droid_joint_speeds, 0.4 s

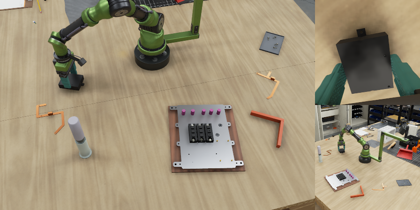R joints 37 42 -53 111 28 59 -16, 76 -388 37, 0 0 -100, 92 -40 0, 71. Camera 1047 -240 1033, -59 15 -79, 24 97 0

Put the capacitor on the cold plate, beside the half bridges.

[-0.32, -0.28, -0.10, 0.11, -0.28, 0.05, -0.08, 0.35]
